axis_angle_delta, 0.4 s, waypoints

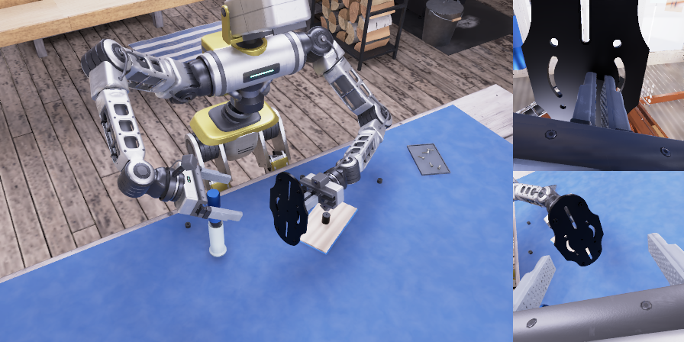R 482 -287 1085, 22 86 -47, 97 -26 0, 104. L 474 -103 942, 26 -96 1, 94 26 21, 7. Base. Camera 1171 -601 1854, -65 36 -68, 48 88 0

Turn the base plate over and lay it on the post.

right position: 0.0 0.0 0.0
left position: -2.2 2.0 -0.5; rotation: 0.85 0.45 0.26 25.4; gripper: 0.0
base: 0.0 0.0 0.0
